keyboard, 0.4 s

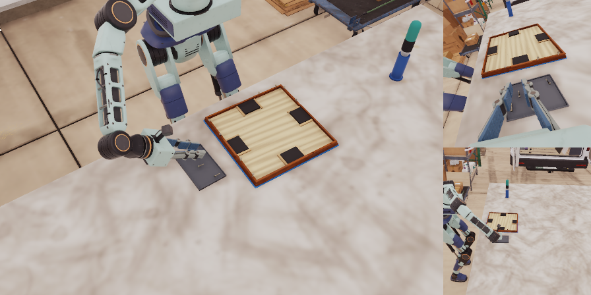R -92 1046 840, 68 60 42, 53 0 -85, 26. Base. Camera 1099, -1 78 63, 100 1 0

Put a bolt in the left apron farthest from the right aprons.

> a5 f12 s5 i1 l1
